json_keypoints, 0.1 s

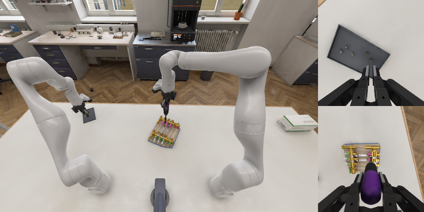R 463 -31 244, 0 1 -100, 91 -42 -1, 35. L 520 606 56, 0 0 -100, -53 -85 0, 7. Camera -81 2 826, 68 2 -73, 3 -100 0
{"right": {"points": [463.0, -32.1, 364.0, 437.6, -20.0, 244.1, 487.6, -42.9, 243.8]}, "left": {"points": [519.4, 606.5, 175.7, 512.7, 595.0, 55.7, 526.8, 617.7, 55.7]}}

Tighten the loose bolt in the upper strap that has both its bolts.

{"right": {"points": [475.5, -38.2, 375.3, 466.3, -33.6, 255.3, 484.5, -42.0, 255.3]}, "left": {"points": [519.3, 606.6, 175.7, 512.2, 594.4, 55.7, 527.2, 618.5, 55.7]}}
